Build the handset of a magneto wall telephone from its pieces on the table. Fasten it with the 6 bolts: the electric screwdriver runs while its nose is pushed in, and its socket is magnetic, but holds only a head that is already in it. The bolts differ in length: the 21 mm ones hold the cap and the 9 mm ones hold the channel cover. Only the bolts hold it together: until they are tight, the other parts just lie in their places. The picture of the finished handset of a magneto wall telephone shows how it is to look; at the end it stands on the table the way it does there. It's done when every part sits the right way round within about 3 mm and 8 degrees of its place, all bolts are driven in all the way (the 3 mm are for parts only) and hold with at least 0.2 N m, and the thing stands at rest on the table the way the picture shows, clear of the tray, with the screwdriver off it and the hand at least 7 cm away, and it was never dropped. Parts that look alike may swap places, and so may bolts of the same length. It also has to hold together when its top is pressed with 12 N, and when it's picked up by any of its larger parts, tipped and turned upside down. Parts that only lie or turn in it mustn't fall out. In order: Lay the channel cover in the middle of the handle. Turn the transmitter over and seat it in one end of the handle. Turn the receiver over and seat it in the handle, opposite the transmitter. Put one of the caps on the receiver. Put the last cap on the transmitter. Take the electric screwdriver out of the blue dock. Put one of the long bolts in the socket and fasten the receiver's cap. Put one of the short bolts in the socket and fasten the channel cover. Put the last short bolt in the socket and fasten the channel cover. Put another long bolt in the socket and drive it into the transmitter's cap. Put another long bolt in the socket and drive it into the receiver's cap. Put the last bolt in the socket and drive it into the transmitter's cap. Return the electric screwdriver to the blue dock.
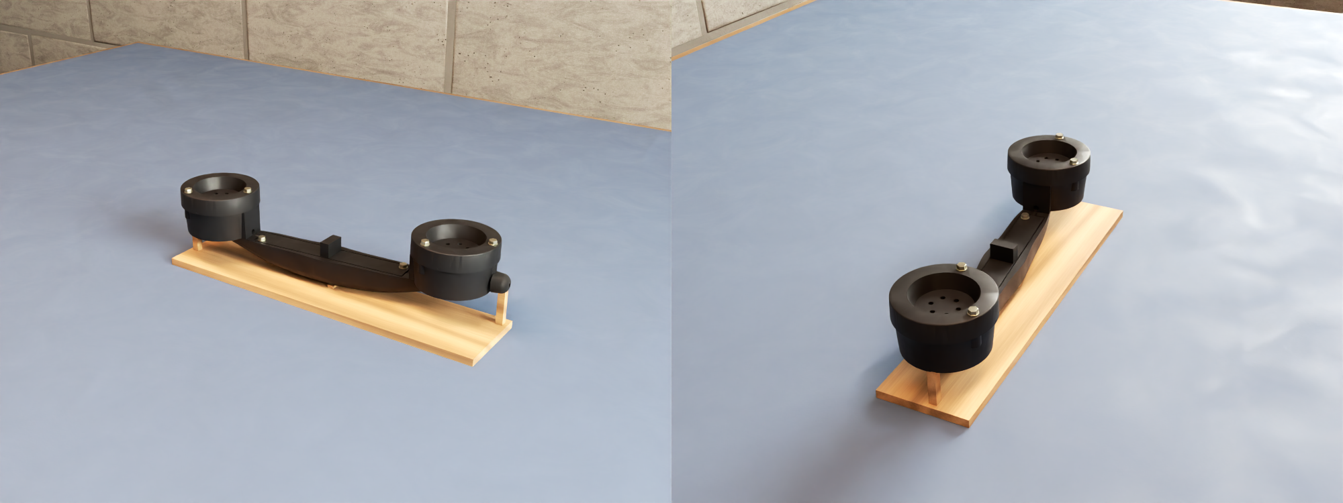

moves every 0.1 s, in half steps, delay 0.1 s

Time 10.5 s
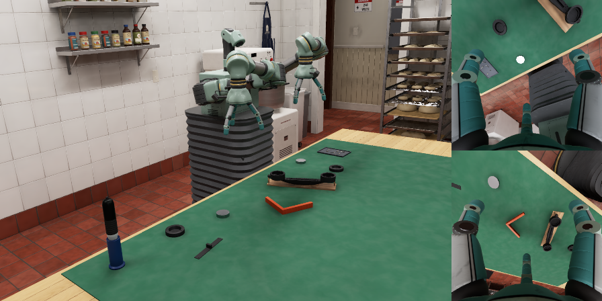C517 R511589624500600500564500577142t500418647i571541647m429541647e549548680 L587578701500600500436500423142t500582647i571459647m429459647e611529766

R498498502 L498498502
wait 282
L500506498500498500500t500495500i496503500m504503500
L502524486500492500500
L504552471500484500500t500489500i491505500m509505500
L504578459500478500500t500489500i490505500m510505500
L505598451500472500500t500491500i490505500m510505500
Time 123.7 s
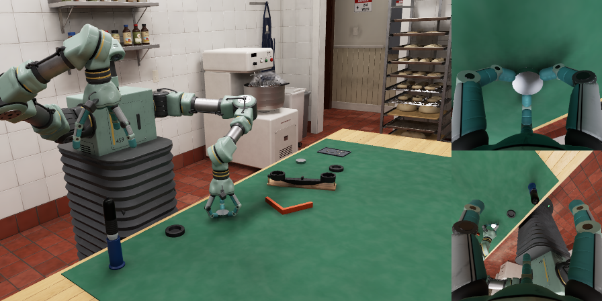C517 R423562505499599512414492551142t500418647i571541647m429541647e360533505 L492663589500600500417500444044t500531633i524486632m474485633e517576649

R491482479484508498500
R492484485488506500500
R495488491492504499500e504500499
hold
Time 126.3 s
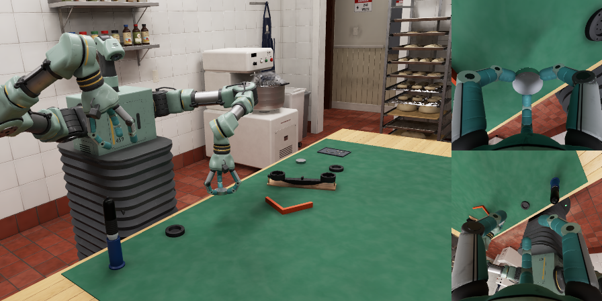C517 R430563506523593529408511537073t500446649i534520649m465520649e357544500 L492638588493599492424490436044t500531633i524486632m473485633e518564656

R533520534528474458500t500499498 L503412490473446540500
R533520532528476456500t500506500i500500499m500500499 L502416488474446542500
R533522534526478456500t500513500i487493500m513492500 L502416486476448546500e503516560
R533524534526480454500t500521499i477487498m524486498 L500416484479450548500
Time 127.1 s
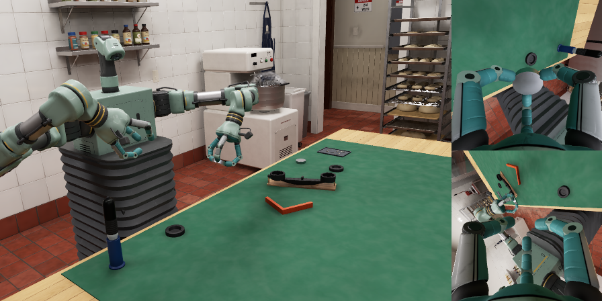C517 R442571518550559563416549521030t500472643i518510641m482510641e353569496 L491608581462580454489447416044t500531633i524486632m473485633e519567677

R531524532521488448500i519511505 L503418481488460560500
R531522534521488448500t500500498i504502499m496502499 L503420481489462562500
R536524537521490448500t500510498i489493496m512493496 L504420483491466564500
R541524545521492448500t500518495i478487492m523487492 L501422482491470566500
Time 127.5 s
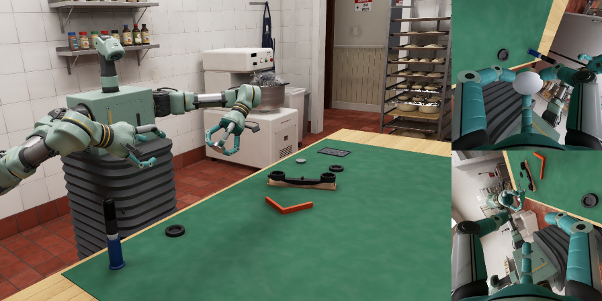C517 R448574523559535573432569522067t500458645i536521646m464521646e351582497 L491594577449561439528445422044t500531633i524486632m474485633e519572682

R548528554519494449500t500525491i469482485m531482485 L497428478494472568500
R556526563517496451500i478487488m522487488 L490440473494474570500
R563518570515498462500t500487501i510506496m490506496 L479454467496478571500
R563508576510500472500t500485499i521512501m479512501 L468466458496482571500
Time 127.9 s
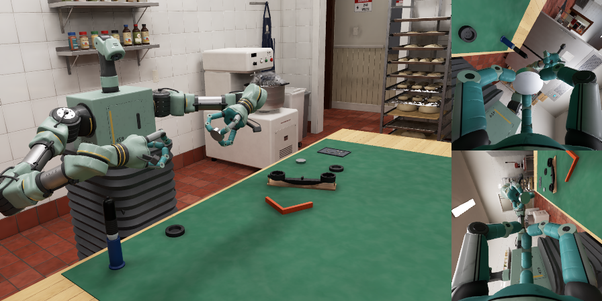C517 R457578532563509577453584528006t500483637i507504633m493504633e354596500 L490582573441537428559460430044t500531633i524486632m474485633e519577683

R559500574506500485500t500486497 L458480449496488571500i490505496
R553498573 L454492446498490569500
R548498564 L454498450499494561500
R540498555 L462500461499496549500
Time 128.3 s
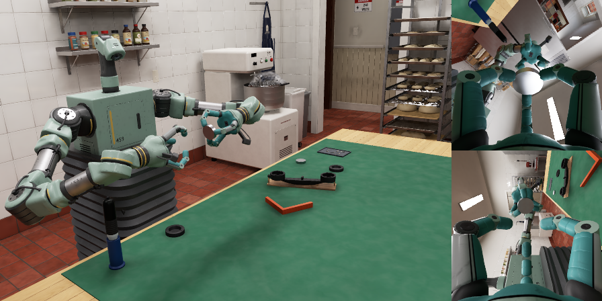C517 R467579544563500578461587531050t500466635i529516635m471516635e363605502 L484579564437511423576487436044t500531633i524486632m474485633e518587679

R533496548 L476498477498498529500
R529494544
R528494542
R530496540
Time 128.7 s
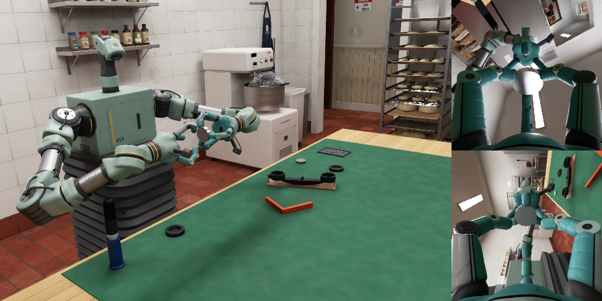C517 R473579552563500578461587531052t500466635i529517635m471517635e370606503 L480578560437500423577500437044t500531633i524486632m474485633e517595674

R525498535 L496498503500500500500
R520498527
R510498517
hold
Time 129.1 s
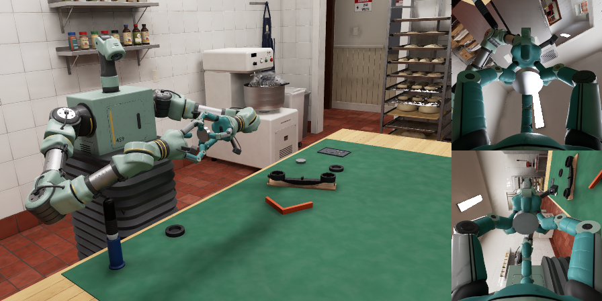C517 R478579557563500578461587531052t500466635i530517635m471517635e376606504 L480579560437499423577500437044t500531633i524486632m474485633e516595674

hold
L498496500
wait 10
Li490506495
hold
hold
hold
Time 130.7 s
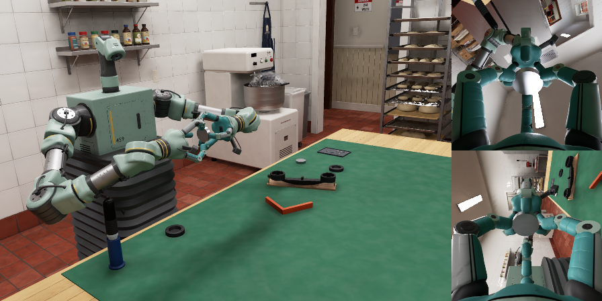C517 R478579558563500578461587531052t500466635i530517635m471517635e377606504 L480578560437499423577500437044t500531633i524486632m474485633e517595674

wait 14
Lm510505495
hold
hold
R499496504
R507496509502500498500 Li490505495
R514494516
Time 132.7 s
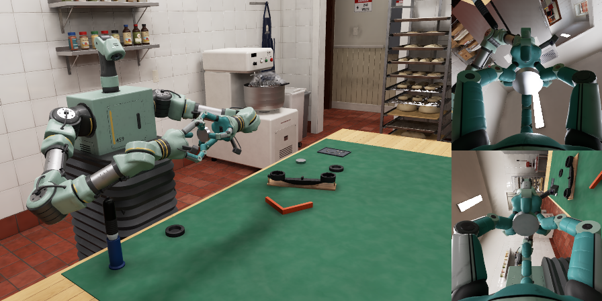C517 R478579558563500578461587531052t500466635i530517635m471517635e377606504 L480578560437499423577500437044t500531633i524486632m474484633e517595674

R519496519
R517498520 L498498502
Lm510506496
hold
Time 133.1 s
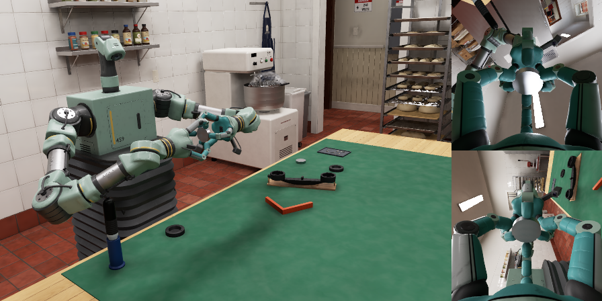C517 R481578561563499578462587532052t500466635i530517635m471517635e380607505 L480578560437499423577500437044t500531633i524486632m474484633e517595674

hold
Rt500501500i499500499m501500499
Rt500506498i495498498m504498498 Lm510506495
hold
Rt500502499i496498499m504498499
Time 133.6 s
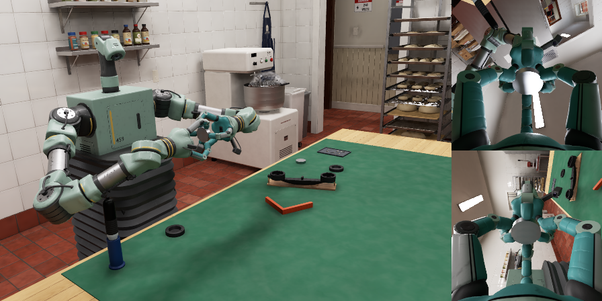C517 R481579561563499578462587532049t500467635i528516634m472516634e380607506 L480579560437499423577500437044t500531633i524486632m474485633e516595674

Rt500499499i500500499m500500499
Rt500503498i496497497m505497497
Rt500507497i492495495m509495495
Rt500509496i490494494m511493494
Rt500508497
Ri491495496
hold
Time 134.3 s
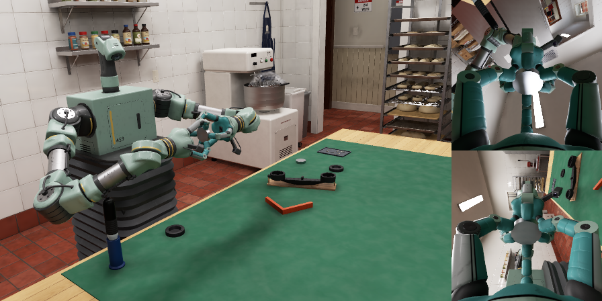C517 R482578561563499578462587532043t500470633i525515632m474515632e380607506 L480579560437499423577500437044t500531633i524486632m474485633e516595674

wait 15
Ri492494496
Rm509493495
hold
hold
Ri492495496
hold
hold
hold
hold
hold
Rt500508496
hold
Li490506495
hold
Lt500495498i493504497m507504497
Lt500499499i498501499m502501499
Lt500501500i501500500m499500500
Lt500502500i502499500m498499500
Lt500503501i502498500m497498502
Lt500504502i504497503m496498503
Lt500504504i505497505m497498504
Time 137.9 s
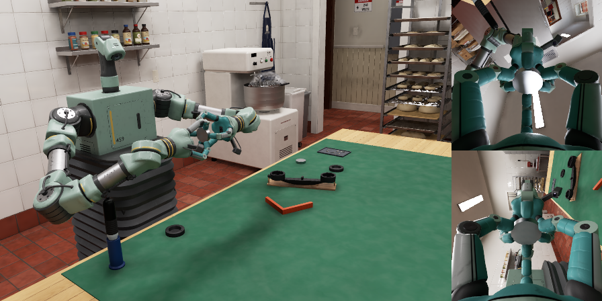C517 R481579561563499578462587532043t500470633i525514632m474515632e380607506 L480578560437499423577500437050t500534634i527485633m471483635e516595674

Lt500502503i504498504
Lm500500501
hold
L501498504
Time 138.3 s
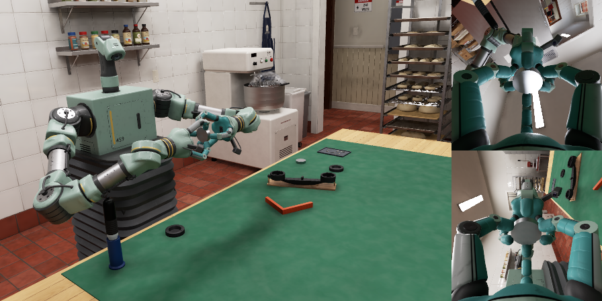C517 R481579561563499578462587532043t500470633i525514632m474515632e380607506 L480578560437499423577500437057t500536637i531482637m468482638e517595674

L510496517
L523496533
L536496551
L541498561e497496551
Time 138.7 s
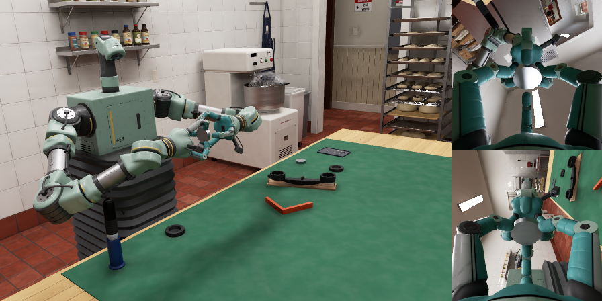C517 R481579561563499578462587532043t500470633i525514632m474515632e380607506 L483578563437500422578500437057t500536637i531482637m469482638e516595676

Re504494497 L541498561
L536498553
L523496535
hold
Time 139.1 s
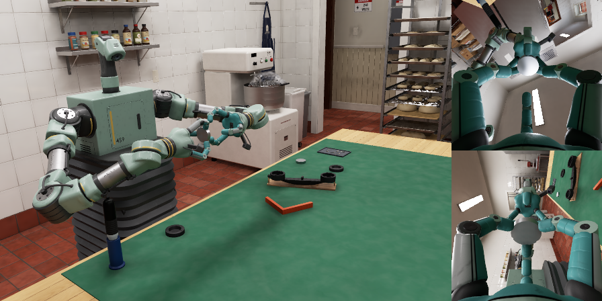C517 R481578561563499578462587532043t500470633i525514632m474515632e380606505 L490578573437499422578500437057t500536637i531482637m469482638e516594685

hold
hold
Ri492494497
L496498501
hold
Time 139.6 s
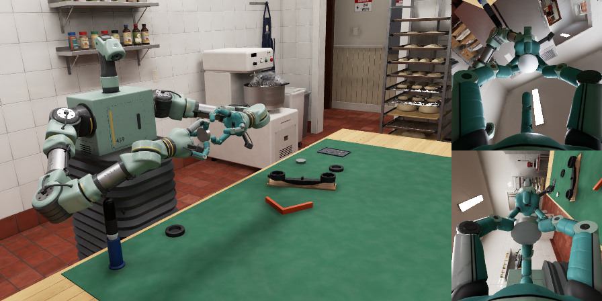C517 R481579561563499578462587532043t500470633i525514632m474515632e380606505 L491578574437499423577500437057t500536637i531482637m469482638e516594687

Rm509493496
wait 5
Ri492494496
hold
Re501490496
Re496472488
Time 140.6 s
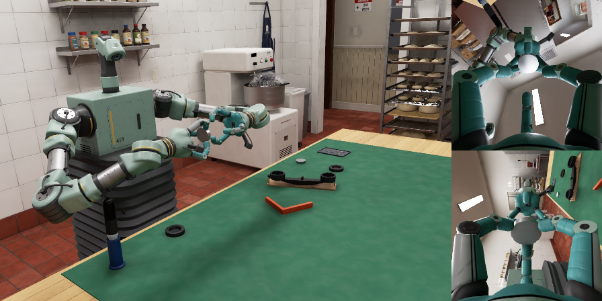C517 R481579561563499578462587532043t500470633i525514632m474515632e380606505 L491578574437499423577500437057t500536637i531482637m469482638e516594687

Re491456481
Re491446479
Re491446481
Rm508493496e493448483
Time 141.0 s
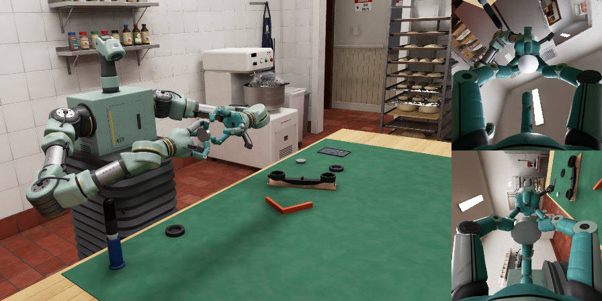C517 R481579561563499578462587532043t500470633i525514632m474515632e378600502 L491578574437499423577500437057t500536637i531482637m469482638e516594687

hold
Re501476494
hold
hold
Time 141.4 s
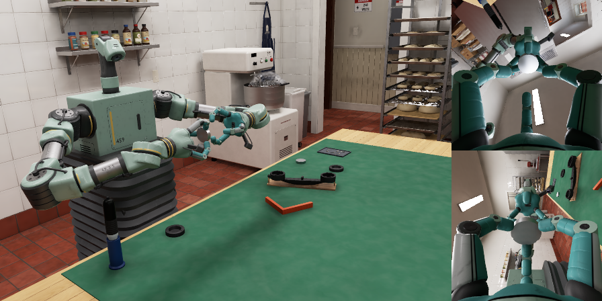C517 R481579561563499578462587532043t500470633i525514632m474515632e377593500 L491578574437499423577500437057t500536637i531482637m469482638e516594687

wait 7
L498498502
L509502517507500493500
L522506537518500485500
L540512565534500473500
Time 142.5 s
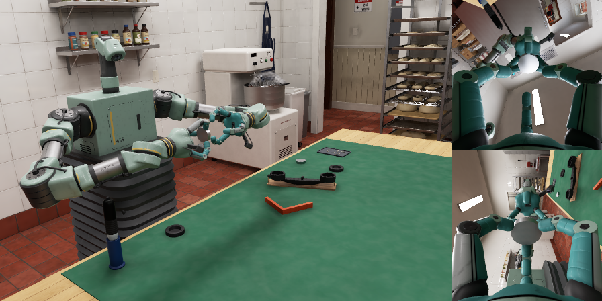C517 R481579561563499578462587532043t500470633i525514632m474515632e377592500 L491579574437500423577500437057t500536637i531482637m469482638e516594687

R499498504498500502500 L551516588545500463500
R499514510490500514500 L562520604556500454500
R502536516480500529500 L565522616561500449500
R505558521468502543500 L570522619565500446500
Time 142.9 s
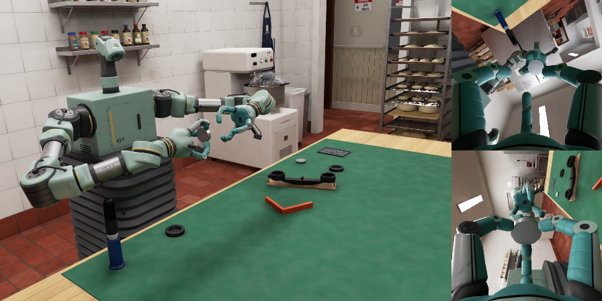C517 R482579561563501578460586531043t500470633i525514632m474515632e377591500 L499583587439529426577500437057t500536637i531482637m469482638e516581697

R506572527459504554500 L572522621567500446500
R507578531454506559500 L572520619569500446500
R509582531452508561500 L567518618569500446500
R509584531452510561500 L567518612569500446500
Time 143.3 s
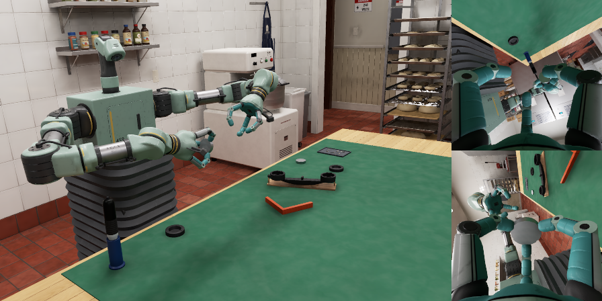C517 R483591566559534573437577515043t500470633i525514632m474514632e382573499 L511588607455570444578500437057t500536637i531482637m469482638e514567703

R507584533450512562500 L565520604565500448500
R505584534450514560500 L560522594560502451500e493442493
R505584532448516558500 L553524587554502456500
R504586530447518556500 L541520575545502463500
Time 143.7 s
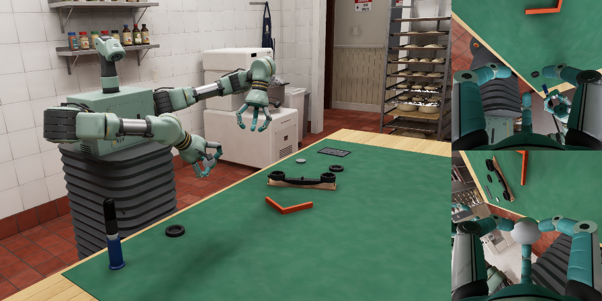C517 R484607571544570556415552501043t500470633i525514632m474514632e397550507 L524593626480595475578500437057t500536637i531482637m469482638e512557704

R506586529445518554500 L531516560536502471500
R508586529447518552500 L515508536524502482500
R508584527446518548500 L507504517
R508574527453516541500
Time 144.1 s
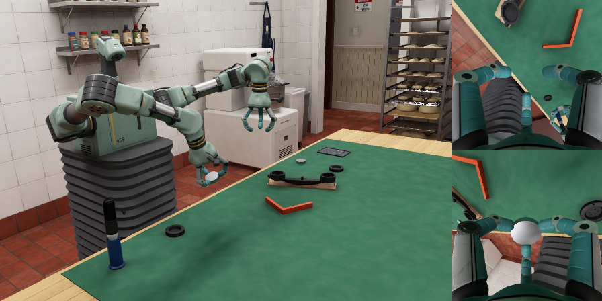C517 R485623575521594527402522499043t500470633i525514632m474514632e418536527 L531596638498600497578500437057t500536637i531482637m469482638e511552705

R505560523458514532500 L496498499502500498500
R502536516473508520500
R499516508485504510500
hold
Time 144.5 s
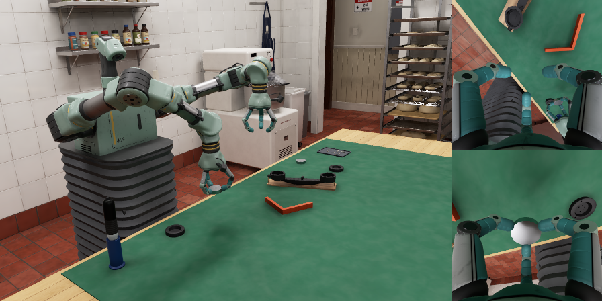C517 R486635578501600502400501505043t500470633i525514632m474514632e434536548 L531597639500600499577500437057t500536637i531482637m469482638e511551705

R496498501
hold
hold
hold
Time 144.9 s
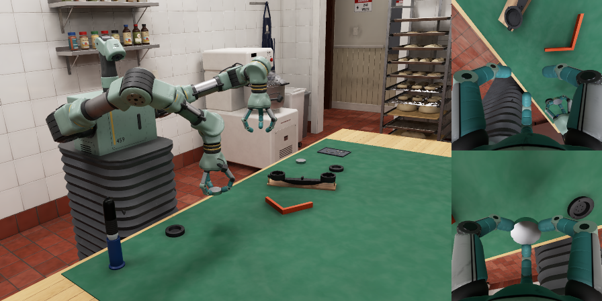C517 R486635578500600500400500505043t500470633i525514632m474514632e435537549 L531597638500600499577500437057t500536637i531482637m469482638e511551704

hold
hold
Ri492495495
B500502500
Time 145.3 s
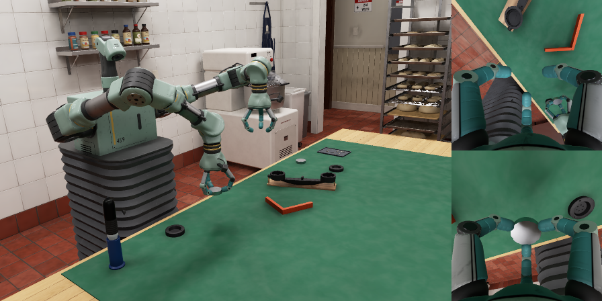C517 R486635578500600500400500505043t500470633i525514632m474514632e435537549 L531597638500600499578500437057t500536637i531482637m469482638e511551705

L498496500 B500507500
Ri492495496 B500515500
B500523499
B500532499
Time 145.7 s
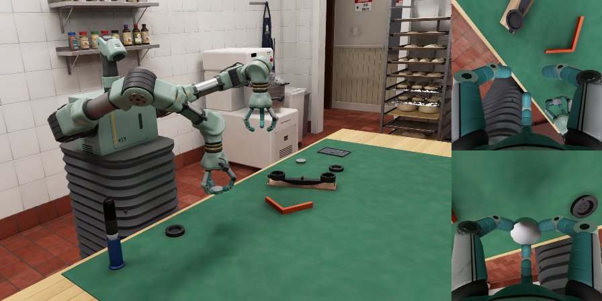C517 R488635581500600501400500505043t500469633i525514632m474514632e437537551 L533596641500600500577500437057t500536637i531482637m469482638e513551707

B500539499
B500546499
B499551499
B499557498
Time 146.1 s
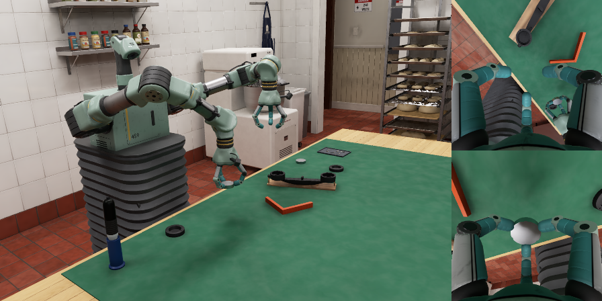C517 R499635593500600500400500506043t500469633i525514632m474514632e446537563 L544597653500600499577500437057t500536637i531482637m469482638e522551718

B500561498
B500564498
B500565499
Ri493495497 B499566499
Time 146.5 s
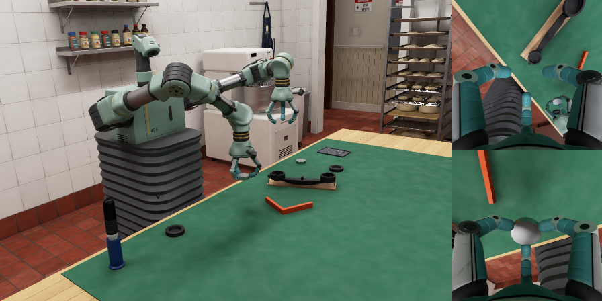C517 R514635612500600500400500506043t500469633i525514632m474514632e461537581 L560597672500600499577500436057t500536637i531482637m469482638e537551736

B500567499
B500566498
B500563498
B499559498
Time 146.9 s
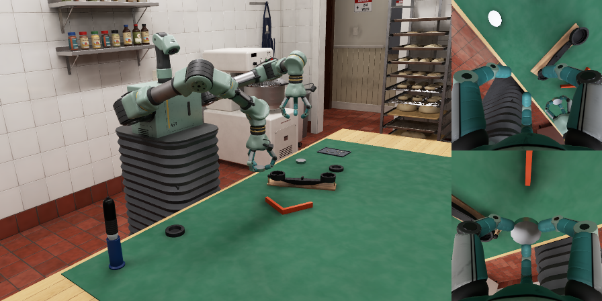C517 R531635632500600500400500507043t500470633i525514632m474514632e477537601 L577597692500600499577500436057t500536637i531482637m469482638e555551756

B499555499
B500550499
B500544499
B500537499
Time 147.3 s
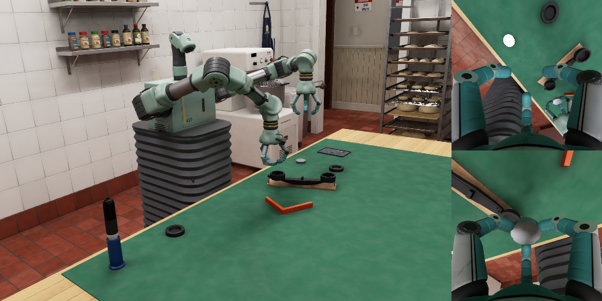C517 R544635649500600500400500507043t500470633i525514632m474514632e491537618 L590597708500600499576500436057t500536637i531482637m469482638e569551773

B500529499
B500521499
B500513500
hold
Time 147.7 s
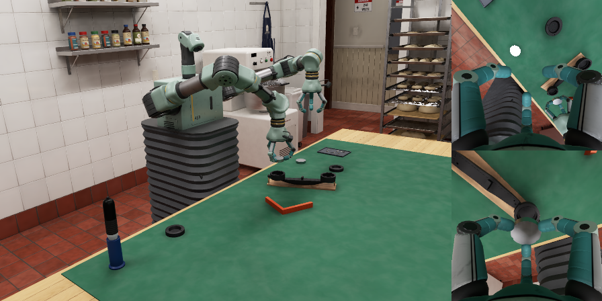C517 R551635657500600500400500507043t500470633i525514632m474514632e499537628 L598597716500600499576500435057t500536637i531482637m469482638e578551782

hold
hold
hold
hold
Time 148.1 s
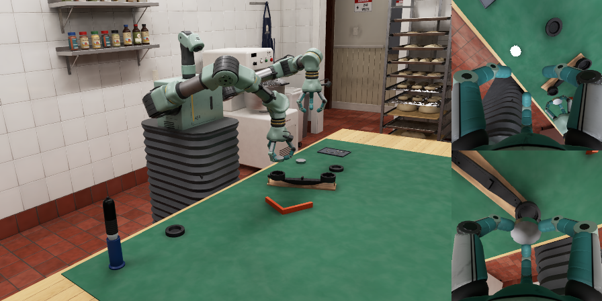C517 R551635657500600500400500507043t500470633i525514632m474514632e500537629 L597596716500600499576500435057t500536637i531482637m469482638e579551783

hold
hold
hold
hold
